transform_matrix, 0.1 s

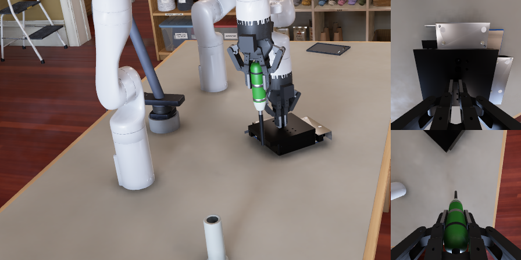R 430 -340 326, 0 0 -100, 100 -8 0, 31. L 406 -68 88, 0 0 -100, 71 70 0, 8. Camera 810 -1582 851, -36 82 -44, 93 35 -12
right matrix: 0.080 0.997 -0.004 0.430 0.997 -0.080 -0.001 -0.340 -0.002 -0.004 -1.000 0.326; gripper: 0.031
left matrix: -0.699 0.715 -0.004 0.406 0.715 0.699 -0.001 -0.068 0.002 -0.004 -1.000 0.088; gripper: 0.008

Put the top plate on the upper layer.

right matrix: 0.080 0.997 -0.004 0.430 0.997 -0.080 -0.001 -0.340 -0.001 -0.004 -1.000 0.326; gripper: 0.000
left matrix: -0.699 0.715 -0.005 0.406 0.715 0.699 -0.002 -0.068 0.002 -0.005 -1.000 0.083; gripper: 0.023
